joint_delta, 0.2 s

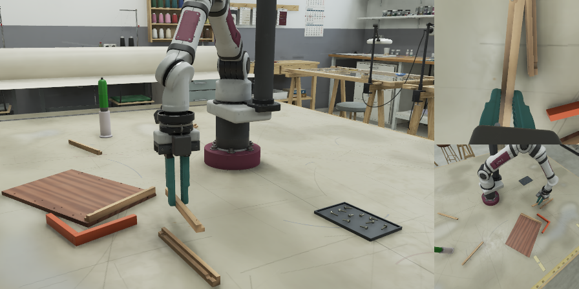R joints -48 45 89 -13 53 -53, 306 342 63, 0 2 -100, 100 -7 0, 14. Camera 574 1058 379, -43 -87 -26, -90 44 0

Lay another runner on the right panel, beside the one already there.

R557471555497479601486
